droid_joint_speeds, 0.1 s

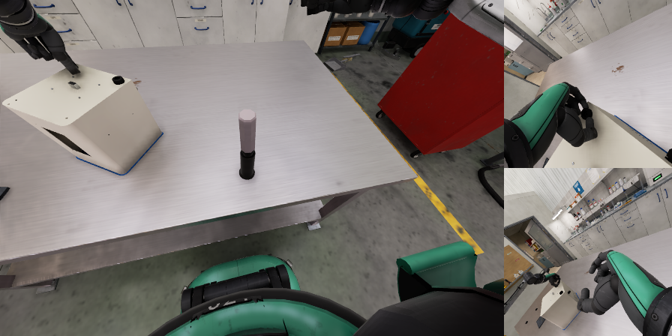R joints 99 78 -75 105 145 -32 25, 563 -184 360, 0 97 -26, 100 2 8, 20, tips 17 22 107, 17 71 108, 7 44 74, -10 40 66, -21 39 59. L joints 102 45 -79 72 55 -80 58, 698 321 187, 0 0 -100, -86 -50 0, 10, tips 17 -28 107, 18 -62 107, 7 -44 69, -10 -42 61, -21 -40 55. Torso joints 173. Base. Camera 168 -18 441, 51 -15 -85, -22 -98 5

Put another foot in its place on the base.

[0.00, 0.01, 0.00, 0.01, 0.00, 0.01, 0.00, 0.79, 0.000, 0.000, 0.000, 0.000, 0.000, 0.000, 0.000, 0.000, 0.000, 0.000, 0.000, 0.000, 0.000, 0.000, 0.000, 0.00, 0.01, 0.00, 0.02, 0.00, 0.00, 0.01, 0.90, 0.004, 0.015, 0.012, 0.000, -0.020, 0.000, 0.000, 0.000, 0.000, 0.000, 0.000, 0.000, 0.000, 0.000, 0.000, 0.001, 0.000, 0.000, 0.00]
